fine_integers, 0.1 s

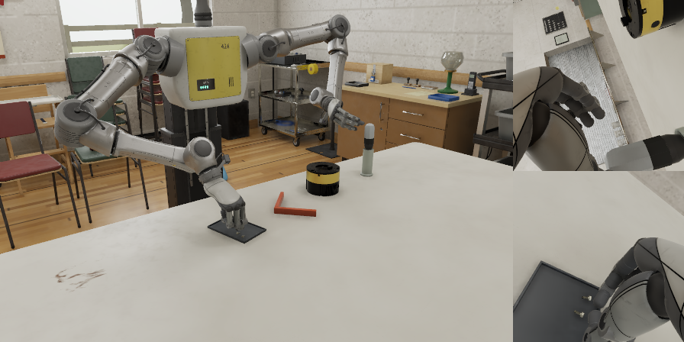R 574 -210 28, -1 7 -100, 99 12 0, 0, tips 18 40 122, 19 62 124, 7 46 80, -11 43 71. L 424 429 196, 86 40 -31, -45 89 -10, 61, tips 12 -12 134, 25 -90 135, 6 -90 135, -11 -90 132. Base. Camera 1480 -739 583, -78 52 -35, 56 83 -2
57427,-20986,2772,-20497,-23056,-676,0,1794,3985,12174,1889,6158,12364,720,4643,8003,-1096,4350,7115,42391,42889,19647,-5097,18176,2249,6148,1227,-1203,13389,2489,-8990,13524,617,-8952,13517,-1118,-8987,13156,0,0,0

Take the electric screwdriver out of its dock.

57420,-20935,2782,-20517,-23028,-667,0,1765,3968,12180,1872,6136,12360,710,4675,7961,-1093,4345,7091,40459,43590,15372,-3546,17115,2538,6141,1257,-1237,13391,2489,-8998,13525,617,-8908,13520,-1114,-8915,13160,-1,16,0
